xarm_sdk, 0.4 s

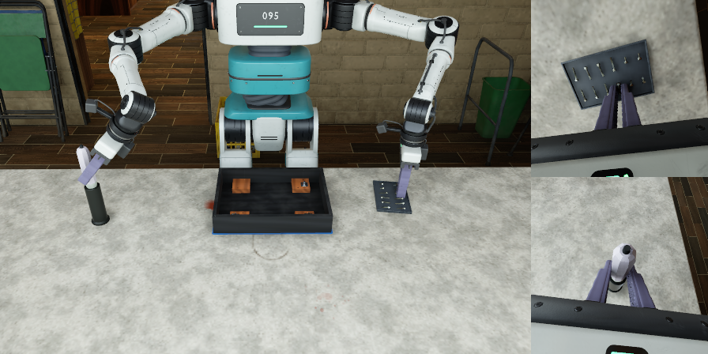R 576 -472 148, -9 -64 -77, -99 14 0, 28. L 473 378 15, 0 0 -100, -97 24 0, 8. Base. Camera 1538 -31 781, -83 1 -56, 1 100 0
right.set_servo_cartesian([575.9, -472.1, 148.1, 179.7, -39.9, -97.9])
right.set_gripper_position(186)
left.set_servo_cartesian([472.9, 378.1, 15.1, -179.9, -0.2, -103.7])
left.set_gripper_position(53)
base.move(0.0, 0.0, 0.0)

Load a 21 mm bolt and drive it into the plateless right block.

right.set_servo_cartesian([576.0, -472.1, 148.6, 179.8, -39.9, -97.9])
right.set_gripper_position(1)
left.set_servo_cartesian([473.1, 378.2, 15.3, -179.8, -0.2, -103.7])
left.set_gripper_position(0)
